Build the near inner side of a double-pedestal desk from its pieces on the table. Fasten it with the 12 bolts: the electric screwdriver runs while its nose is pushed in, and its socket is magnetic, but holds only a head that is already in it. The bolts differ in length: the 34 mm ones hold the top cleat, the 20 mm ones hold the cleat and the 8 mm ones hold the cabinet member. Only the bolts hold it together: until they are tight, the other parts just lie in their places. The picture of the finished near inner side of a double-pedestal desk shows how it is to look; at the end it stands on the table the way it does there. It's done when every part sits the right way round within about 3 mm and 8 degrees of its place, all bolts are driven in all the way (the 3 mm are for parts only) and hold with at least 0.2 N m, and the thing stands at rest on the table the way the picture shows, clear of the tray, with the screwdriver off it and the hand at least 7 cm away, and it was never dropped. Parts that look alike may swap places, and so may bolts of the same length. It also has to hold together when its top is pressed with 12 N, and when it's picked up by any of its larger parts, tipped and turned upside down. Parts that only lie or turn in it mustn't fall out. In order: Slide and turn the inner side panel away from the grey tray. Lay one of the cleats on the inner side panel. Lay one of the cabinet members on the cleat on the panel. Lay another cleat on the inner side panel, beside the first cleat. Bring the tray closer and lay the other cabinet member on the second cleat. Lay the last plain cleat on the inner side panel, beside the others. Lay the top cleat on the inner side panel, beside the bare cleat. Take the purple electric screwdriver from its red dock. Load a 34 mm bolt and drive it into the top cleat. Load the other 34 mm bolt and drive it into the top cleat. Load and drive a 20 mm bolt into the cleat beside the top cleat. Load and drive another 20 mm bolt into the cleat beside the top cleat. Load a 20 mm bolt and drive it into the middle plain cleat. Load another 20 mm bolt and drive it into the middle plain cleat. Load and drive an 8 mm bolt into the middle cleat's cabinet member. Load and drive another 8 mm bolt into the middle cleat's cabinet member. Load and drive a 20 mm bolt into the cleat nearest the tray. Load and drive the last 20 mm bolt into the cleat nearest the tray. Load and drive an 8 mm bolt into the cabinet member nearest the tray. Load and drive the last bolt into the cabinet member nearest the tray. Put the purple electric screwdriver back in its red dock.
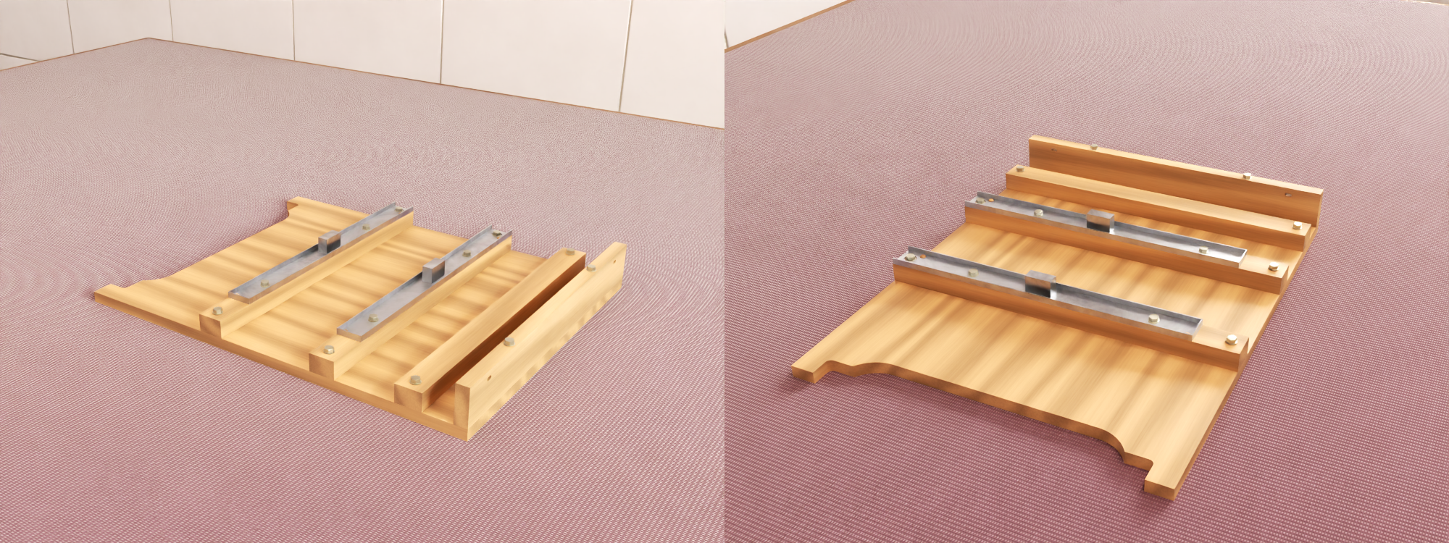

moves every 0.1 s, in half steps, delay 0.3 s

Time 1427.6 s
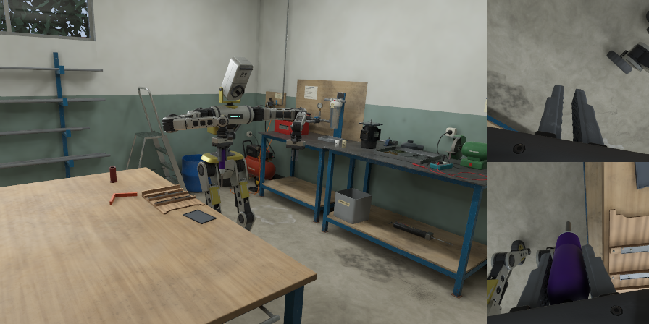C515 R469620715500600498424499435033e398573725 L584636783500600501415499552012e602570852

R472498504500506500500 L485500476500508500500 B511499442
R476498505502506500500 L485500476500506500500 B512499436
R478498507502506500500 L486498480500506500500 B513499431
R480498508500506500500 L487498485498506500500 B513499426
R482498506500506500500 L487500485498504500500 B514499422
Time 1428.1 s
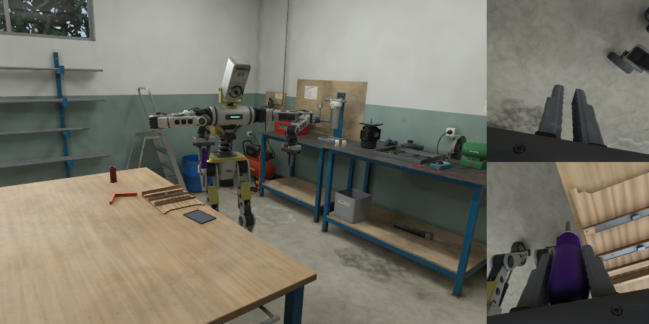C515 R441620716500600499410499456033e375572743 L569636751500600501431499572012e604570814

R486498507 L488500489500504500500 B515499419
R490498506500502500500 L490500492 B515499417
R493498505500502500500 L493500494500502500500 B515499416
R493498505 L495498497 B515499416
R497498503500502500500 B516499417
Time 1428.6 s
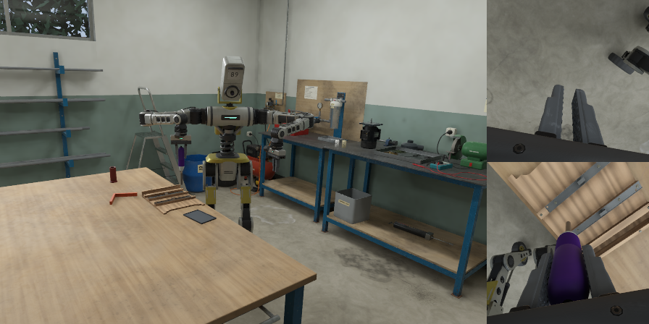C515 R409620725500600499401500488033e355572773 L542636717500600501459499591012e594570766

L500500500 B515499418
R502498498 B515499420
R503498497500498502500 L505500503 B514499423
R506498493 L509500504500498500500 B514499427
R507498489500496500500 L514500503500496500500 B513499432
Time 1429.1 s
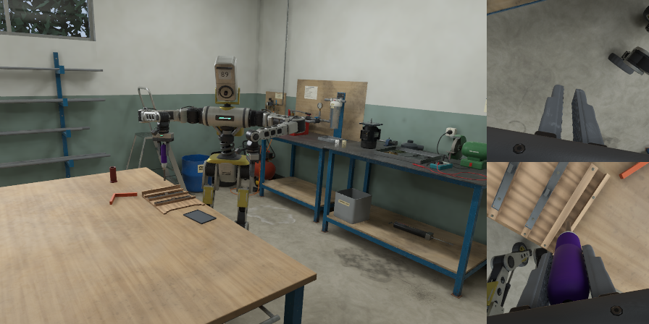C515 R383620743499600499402500521033e346572806 L506636694501600501489499599012e571570725

R507496487500496500500 L516500504500496500500 B511499437
R509498486500496500500 L518500502500496500500 B510499443
R510498484500494500500 L522500503500496500500 B509500450
R509498479500494500500 L524500501500494500500 B508500457
R512496476500494500500 L529500500500494502500 B507500465
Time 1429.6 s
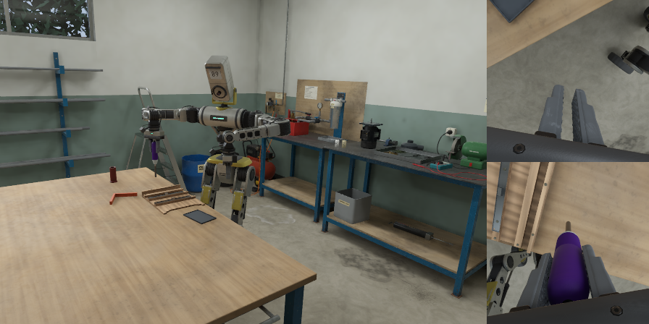C515 R368620760499600499409499541033e345572828 L478636685501600501511499599012e547570699

R510496474500494500500 L529500500500494502500 B505500473
R510498474500492500500 L529500498500492500500 B503500481
R510498472500492500500 L531500499500492500500 B502500489
R510498472500492500500 L533500501500492500500
R510498474500494500500 L529500500500494500500
